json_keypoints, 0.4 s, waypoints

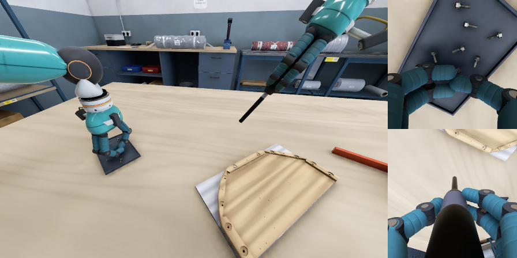R 531 -108 212, 0 42 -91, -92 34 16, 19, tips 0 -17 144, 12 19 146, -12 18 146. L 424 298 11, 0 0 -100, 100 -9 0, 0, tips 0 5 128, 12 -4 130, -12 -4 130. Base. Head 12 36. Camera 194 18 297, 79 16 -59, 20 -98 0
{"right": {"points": [531.1, -158.1, 320.5, 548.7, -114.3, 208.5, 512.8, -101.0, 214.8], "thumb": [0.0, -17.3, 143.9], "index": [11.5, 19.1, 145.6], "middle": [-11.5, 18.1, 145.7]}, "left": {"points": [424.5, 297.3, 130.6, 434.2, 296.6, 10.5, 414.3, 298.4, 10.6], "thumb": [0.0, 5.5, 128.4], "index": [11.5, -4.3, 129.6], "middle": [-11.5, -3.8, 129.6]}, "base": [0.0, 0.0, 0.000], "head": [0.205, 0.629]}

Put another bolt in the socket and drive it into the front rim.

{"right": {"points": [532.3, -151.3, 310.3, 542.8, -105.1, 199.4, 520.5, -96.8, 203.4], "thumb": [0.0, 10.5, 129.1], "index": [11.5, -4.7, 135.7], "middle": [-11.5, -5.9, 134.8]}, "left": {"points": [432.9, 286.6, 161.7, 442.8, 276.8, 42.0, 423.4, 272.0, 42.5], "thumb": [0.0, 4.2, 127.9], "index": [11.5, -3.3, 129.0], "middle": [-11.5, -2.9, 129.1]}, "base": [0.0, -0.1, 0.000], "head": [0.204, 0.629]}
